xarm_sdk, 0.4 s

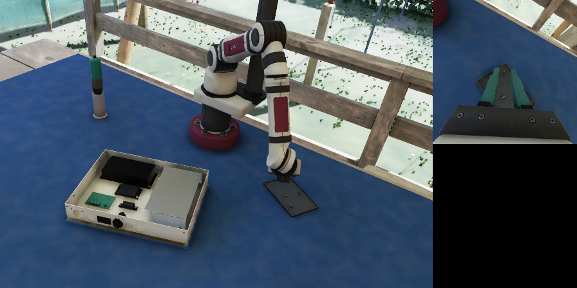R 81 305 49, -70 -9 -71, -30 94 18, 24. Camera 969 546 768, -71 -39 -58, -54 84 9
arm.set_servo_cartesian([81.5, 305.5, 49.5, 165.4, -43.1, -152.0])
arm.set_gripper_position(258)

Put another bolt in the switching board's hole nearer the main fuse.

arm.set_servo_cartesian([81.3, 304.3, 44.6, 177.9, -56.6, -175.8])
